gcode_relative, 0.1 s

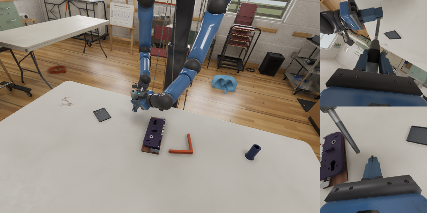R 466 -127 51, 78 0 -62, -4 -100 -5, 2. L 536 -87 200, -36 -82 -44, 91 -20 -37, 34. Base. Camera 1161 206 724, -75 -18 -64, -30 95 8

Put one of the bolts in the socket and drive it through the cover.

T1 G91 G1 X-2.3 Y4.9 Z0.7 A-1.5 B-0.9 C2.8 S0.0
T2 G91 G1 X-1.2 Y-0.2 Z-2.5 A0.0 B0.0 C0.0 S24.2
